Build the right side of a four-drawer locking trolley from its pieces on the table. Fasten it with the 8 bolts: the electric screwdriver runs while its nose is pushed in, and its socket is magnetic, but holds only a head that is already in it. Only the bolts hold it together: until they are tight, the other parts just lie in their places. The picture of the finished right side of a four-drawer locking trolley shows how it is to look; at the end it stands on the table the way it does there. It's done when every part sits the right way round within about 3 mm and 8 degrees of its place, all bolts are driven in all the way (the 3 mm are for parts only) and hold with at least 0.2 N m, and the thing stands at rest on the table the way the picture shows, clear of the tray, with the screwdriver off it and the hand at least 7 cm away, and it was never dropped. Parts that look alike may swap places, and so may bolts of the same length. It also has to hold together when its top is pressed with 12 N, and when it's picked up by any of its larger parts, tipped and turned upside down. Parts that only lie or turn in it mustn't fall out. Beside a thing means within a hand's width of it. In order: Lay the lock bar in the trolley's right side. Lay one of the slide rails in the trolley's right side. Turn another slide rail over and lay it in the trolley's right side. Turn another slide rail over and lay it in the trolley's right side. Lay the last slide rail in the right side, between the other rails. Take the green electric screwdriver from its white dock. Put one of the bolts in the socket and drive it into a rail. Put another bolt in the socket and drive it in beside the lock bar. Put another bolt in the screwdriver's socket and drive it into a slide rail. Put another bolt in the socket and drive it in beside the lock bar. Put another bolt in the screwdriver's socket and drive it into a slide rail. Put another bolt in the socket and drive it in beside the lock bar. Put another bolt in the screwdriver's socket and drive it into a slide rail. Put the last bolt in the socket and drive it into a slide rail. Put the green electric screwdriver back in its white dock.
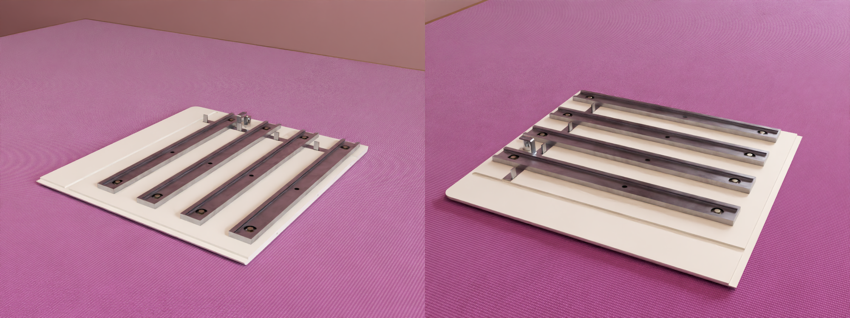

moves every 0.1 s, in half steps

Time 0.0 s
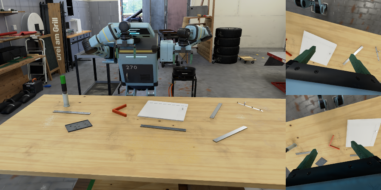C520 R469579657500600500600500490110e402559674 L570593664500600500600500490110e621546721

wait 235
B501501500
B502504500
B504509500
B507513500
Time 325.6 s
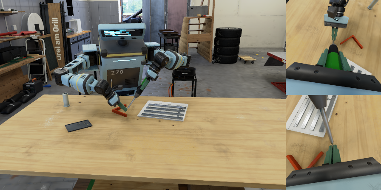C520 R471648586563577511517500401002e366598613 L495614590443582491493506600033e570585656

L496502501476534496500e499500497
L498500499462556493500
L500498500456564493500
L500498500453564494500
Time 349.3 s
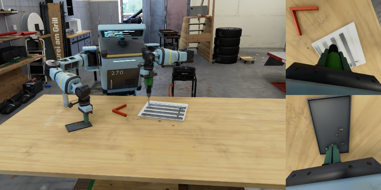C520 R408666576500600500439500579002e349587621 L508626631500600500583500556033e578579663

R500476500 L503500499
R500472500
R502476501 L503500499
R502486501 L501504498
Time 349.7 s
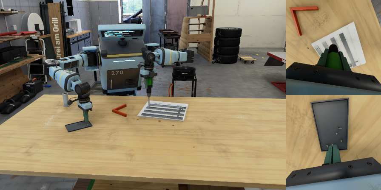C520 R408661576501600500439501579002e348585621 L508626631499600500583500556033e578579663

R500496500 L498508499
L497512501
L498512499
L498512499
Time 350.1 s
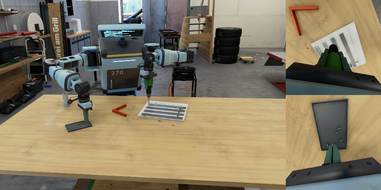C520 R408661576501600500439500579002e348585621 L507627631500600500583500556033e577579663

L500510500
L500512500
hold
hold
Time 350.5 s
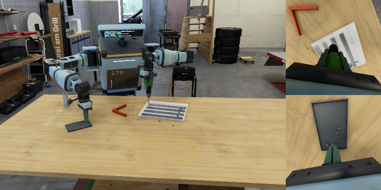C520 R408661577501600500439501579002e348585621 L507628631500600500583500556033e577579663

L500514500
hold
hold
hold
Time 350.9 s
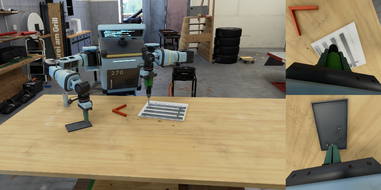C520 R408661577501600500439501579002e348585621 L507628631500600500583500556033e577579663

L500514500
hold
hold
hold
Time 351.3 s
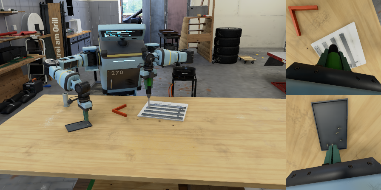C520 R408661577501600500439501579002e348585621 L507628631500600500583500556033e577579663

hold
hold
hold
hold
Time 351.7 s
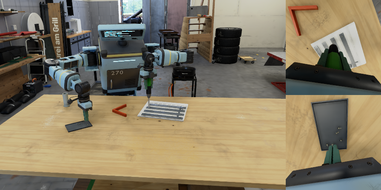C520 R408661576501600500439501579002e348585621 L507628631500600500583500556033e577580663

hold
hold
hold
hold
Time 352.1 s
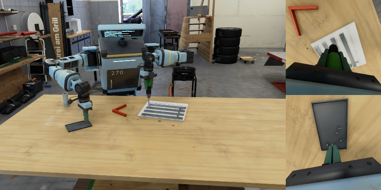C520 R408661576501600500439501579002e348585621 L507628631500600500583500556033e577580663

hold
hold
hold
hold
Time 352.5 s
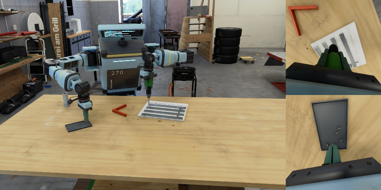C520 R408661576501600500439501579002e348585621 L507628631500600500583500556033e577580663

hold
hold
hold
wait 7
R504498499501496498500 L498506499
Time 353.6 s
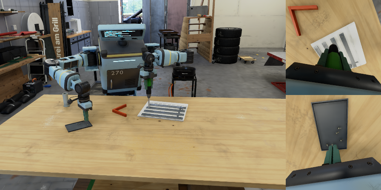C520 R408661576501600500439501579002e348585621 L507628631500600500583500556033e577580663

R511496500501488496500 L498498499
R519490500500476494500 L499482497499502502500
R532482505500458489500e503492497 L498464493499502504500
R544474507497442484500 L495446479497500509500e501480504
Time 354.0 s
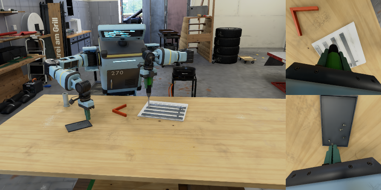C520 R412658577506600501425504566002e349584621 L507625630499600500584501555033e577578663

R554470511496432482500e508494496 L490444458496500518500
R559466508495426479500 L484450433494500528500
R558474510492424480500 L482464415495500537500
R561466507487424476500 L481460400491500543500
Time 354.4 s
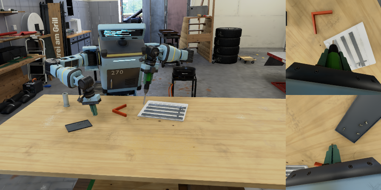C520 R425651579519598503403518518002e351584620 L504614617480598497582519555033e577578662

R562470510485424477500 L480464397492500546500e490522488
R561472509483424477500 L478470403491498543500
R561478509481426476500 L476480413492498535500
R562486510477426475500e517508489 L478494432494500528500
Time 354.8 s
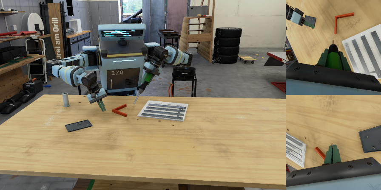C520 R436646580532595505411532468002e354586618 L500609598453588492572543554033e573584658

R564496510473428475500 L476508460496500518500e484522486
R564504510471430475500 L482516481497500509500
R566506511469430474500 L488510493499500504500
R566512511466432475500 L494510500
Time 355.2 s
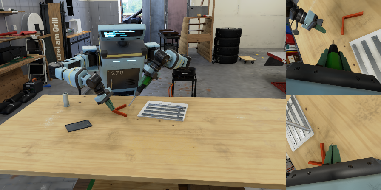C520 R452646583547588508454532417002e359590615 L496611590443582490567552553033e570588656

R569510510463434474500
R564510510463438474500
R556510510464444476500
R544508507471456481500
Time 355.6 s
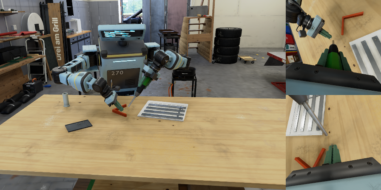C520 R466648585559580510502511401002e364597613 L495612590444582491567552553033e570588656

R528504504481472487500 L500498500
R516502502488484491500
hold
hold
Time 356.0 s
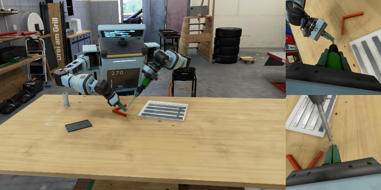C520 R471648586563577511517500401002e366600613 L495612590444582491567552553033e570588656

hold
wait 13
L500498500
L496504499
L492510499
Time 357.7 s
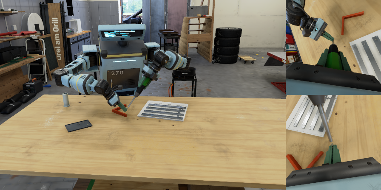C520 R471648586562577511517500401002e366600613 L495613590444582491567552553033e570588656

L492510499
R500498500 L494506498
L496506499
L496506501504494501500
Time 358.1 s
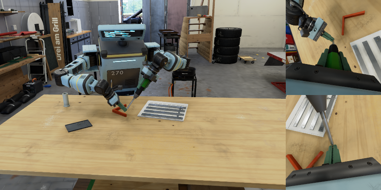C520 R470648586562577511517500401002e366600613 L494614590444582491567552553033e569589655

L497502501519470505500
L497500501536446507500
L498500499544438507500e502486501
L500500500544436507500
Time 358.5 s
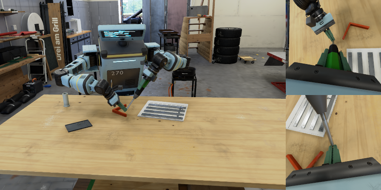C520 R471648586562578511517501401001e366600613 L493615590443582491538536586033e569588655

L500498500544436507500
L500498500544436507500
L500500500544436507500
L500500500538444507500e501486503
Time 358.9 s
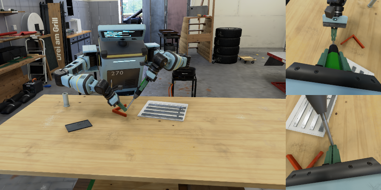C520 R471648586562577511517500401001e366600613 L493615590443582490491506599033e570586656

L500498500512482502500
L500498500488516498500
L501500503488520498500
L502494501
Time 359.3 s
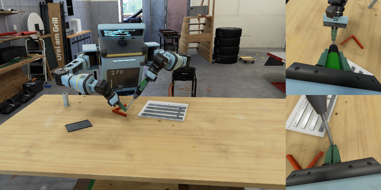C520 R471648586562577511517500401002e367599613 L493615590443582490494508600033e570585656

hold
hold
hold
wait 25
R499502502499500502514 L502498501
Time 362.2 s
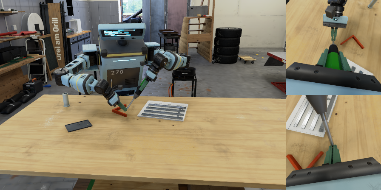C520 R471648586563577511517500401002e366599613 L493615590443582490495508600033e570585656

R499502502499500502512
R500500500500500500500
hold
hold
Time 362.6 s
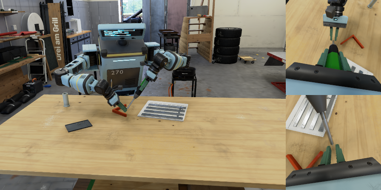C520 R470648586562578511517500401015e366599613 L494615590443582491495508600033e570585656

R494496500 L506492502
R485492499502502501500 L513486505499500497500
R465492498504508508500 L533484510500500494500
R444496497508514513500 L551486516502500490500
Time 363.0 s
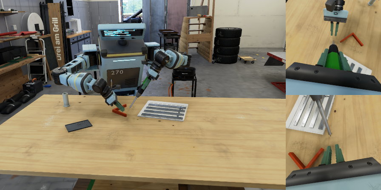C520 R465647585560580510513503401014e364598614 L499613591446584491495508600033e571584657

R419502494511522521500 L574490525504500484500
R403506493515530529500 L589498530503500480500
R395512492517536534500 L599504532504500476500e539480540
R394516494517540536500e463468519 L605506534505500474500
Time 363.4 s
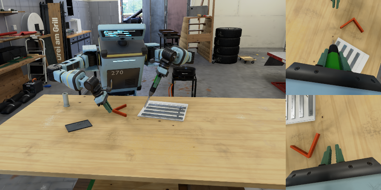C520 R447649584546588508491513401014e354593618 L515613596458590493496506600033e579580664

R392516493512542536500 L603506537505500474500
R392512493508544537500 L598504540503500475500
R388520498508544537500 L598510540505500474500
R392514493505544534500 L602500535505500474500
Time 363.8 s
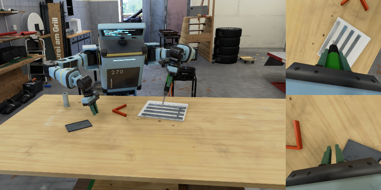C520 R420653582520598503452512413014e346588623 L540614606479598496497503600033e586577674

R398516493504542531500 L605502534505500474500
R410520495502538529500 L601508532505500474500
R433524497500528523500 L587516529504500478500
R456526497499518515500e494498504 L566522524504500484500
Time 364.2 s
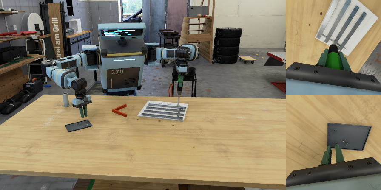C520 R403657581502600501431502428014e342587627 L561617612496600499497501600033e591577682

R477524498499508508500 L541528515502500490500
R492516499 L521530507500500494500
R500510500500500500500 L507524505e502502505
L501514503
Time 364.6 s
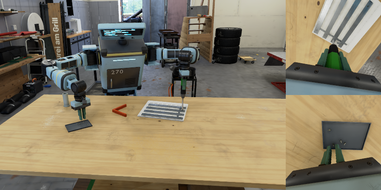C520 R401660581500600501429501430014e342587627 L565623614500600499498501600033e593579685

L499504502500500500500
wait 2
L500496500
hold
L500498500
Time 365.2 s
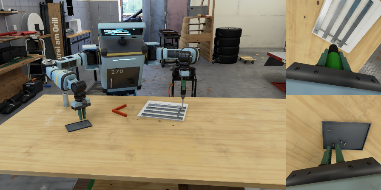C520 R401661581500600501429501430014e342587627 L565624614500600500498500600033e593579686

hold
hold
hold
hold
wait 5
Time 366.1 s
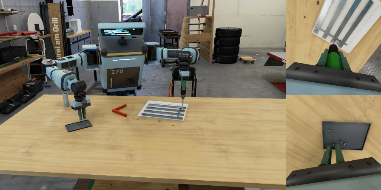C520 R401661581500600501429501430014e342587627 L565624614500600500498500600033e593579686

hold
hold
hold
hold
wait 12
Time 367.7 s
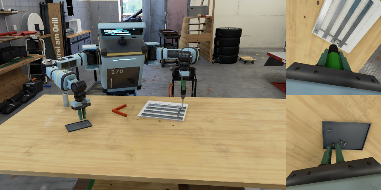C520 R401661581500600501429501430014e342587627 L565624614500600500498500600033e593579686

hold
hold
hold
hold
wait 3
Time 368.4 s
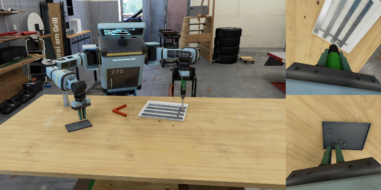C520 R401661581500600501429501430014e342587627 L565624614500600500498500600033e593579686

hold
hold
hold
hold
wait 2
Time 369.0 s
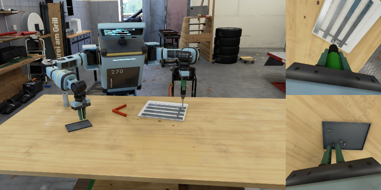C520 R401661581500600501429501430014e342587627 L565624614500600500498500600033e593579686

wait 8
R500502500
R502506501 L500500500
R503510499 L499504502
R504516495 L499508502
